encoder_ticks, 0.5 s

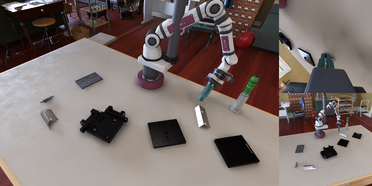R joints -113 50 103 -58 72 -98, -1 329 41, 65 -16 -74, -44 71 -54, 5. Camera 693 424 652, -59 -43 -68, -60 80 1
760,2621,3223,1393,2871,933,5

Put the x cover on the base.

777,2636,3240,1382,2834,962,7
